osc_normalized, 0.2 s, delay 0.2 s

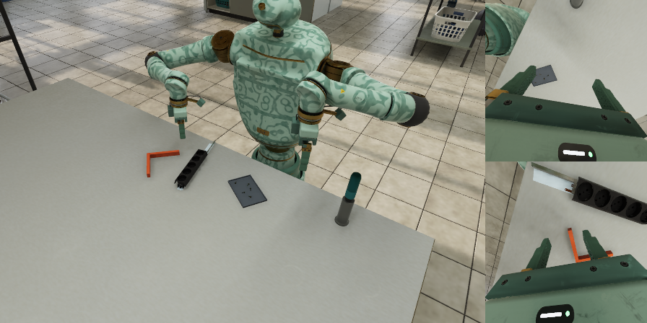R 379 -249 113, 0 0 -100, 70 71 0, 62. L 431 289 273, 0 0 -100, 89 46 0, 110. Base. Camera 1175 556 866, -65 -42 -63, -56 83 3

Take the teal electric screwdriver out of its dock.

[0.000, 0.000, 0.000, 0.000, 0.000, 0.000, -0.13, 0.000, 0.000, 0.000, 0.000, 0.000, 0.000, -1.00, -0.001, 0.351, 0.000]
